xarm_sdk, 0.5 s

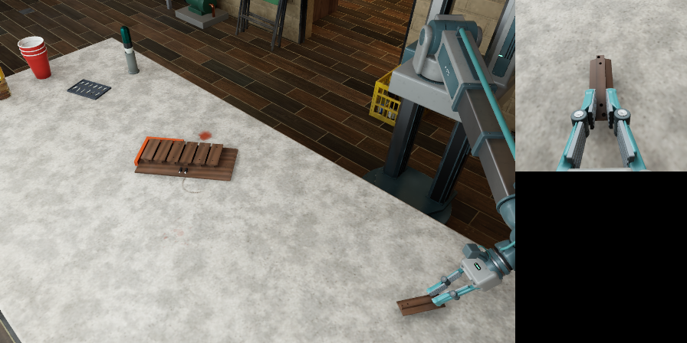R 806 406 56, 66 -43 -61, -57 -82 -4, 13. Base. Camera 1471 478 936, -53 -51 -68, -69 72 0
arm.set_servo_cartesian([806.1, 406.1, 55.9, -176.4, -52.1, -37.8])
arm.set_gripper_position(112)
base.move(0.0, 0.0, 0.0)

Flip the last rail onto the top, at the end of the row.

arm.set_servo_cartesian([803.9, 298.2, 96.9, -161.8, -32.0, -54.2])
arm.set_gripper_position(3)
base.move(0.0, -0.1, 0.0)
